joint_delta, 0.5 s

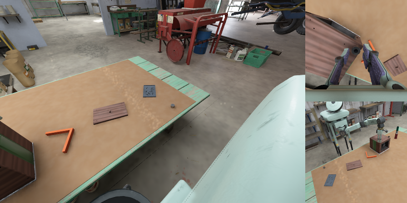R joints -52 108 81 55 80 107 -35, 806 246 223, 0 0 -100, 49 -87 0, 38. Torso joints 578. Base. Head -40 43. Camera 220 -53 553, 56 -47 -68, -64 -77 0

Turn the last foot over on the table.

R485510471618449516380500 B500500500
